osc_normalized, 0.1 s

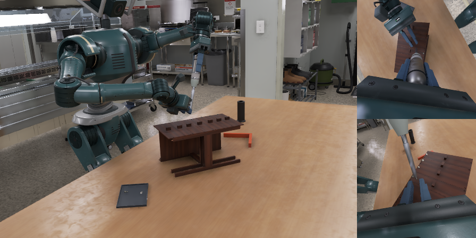R 468 -90 212, 1 82 -58, 100 -2 0, 17. L 468 7 355, 0 -40 -92, -72 64 -28, 34. Base. Camera 1140 -1267 595, -49 82 -29, 86 50 -5

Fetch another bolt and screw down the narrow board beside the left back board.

[-0.010, -0.118, 0.044, -0.028, 0.099, -0.075, 0.69, -0.009, -0.017, 0.000, 0.029, -0.001, 0.000, 1.00, 0.000, 0.000, 0.000]
